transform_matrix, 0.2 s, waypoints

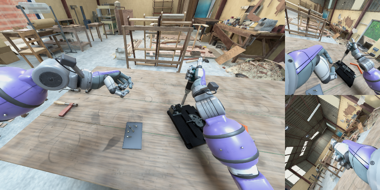R 634 -97 313, 64 76 14, 75 -65 12, 0, tips 54 100 78, 22 35 61, 5 32 59, -12 29 55. L 442 105 287, -11 -81 -57, -99 13 0, 5, tips 17 -33 106, 18 -61 108, 6 -44 74, -10 -40 66. Base. Head 10 42. Camera 182 15 515, 73 13 -67, 18 -98 0
right matrix: -0.179 0.750 0.637 0.634 -0.027 -0.651 0.758 -0.097 0.983 0.118 0.137 0.313; gripper: 0.000; thumb: 0.054 0.100 0.078; index: 0.022 0.035 0.061; middle: 0.005 0.032 0.059; ring: -0.012 0.029 0.055
left matrix: -0.075 -0.991 -0.112 0.442 -0.567 0.135 -0.813 0.105 0.820 0.003 -0.572 0.287; gripper: 0.005; thumb: 0.017 -0.033 0.106; index: 0.018 -0.061 0.108; middle: 0.006 -0.044 0.074; ring: -0.010 -0.040 0.066
base: 0.000 0.000 0.000
head: 0.178 0.734

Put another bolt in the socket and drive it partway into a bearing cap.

right matrix: -0.177 0.749 0.638 0.634 -0.024 -0.651 0.758 -0.097 0.984 0.119 0.133 0.311; index: 0.022 0.038 0.060; middle: 0.005 0.036 0.056; ring: -0.011 0.032 0.053
left gripper: 0.004; middle: 0.006 -0.043 0.074
